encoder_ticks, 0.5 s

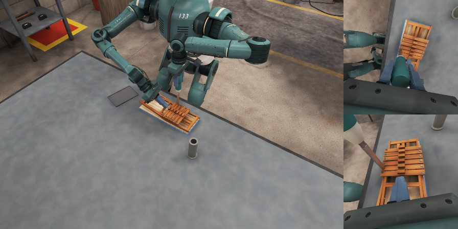R joints 73 18 -98 95 -82 35 -36, 378 128 809, -13 72 -68, 98 18 1, 0. L joints 113 51 -103 131 -76 85 -13, 327 173 957, 0 1 -100, 100 1 0, 34. Torso joints 335. Base. Camera 1038 621 1704, -53 -37 -76, -57 82 0
2874,2256,930,3131,1111,2450,1643,0,3338,2633,872,3540,1182,3013,1906,34,335,0,0,2048

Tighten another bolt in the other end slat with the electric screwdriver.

2873,2254,927,3127,1111,2453,1643,0,3339,2639,876,3538,1189,3014,1897,0,334,0,0,2048
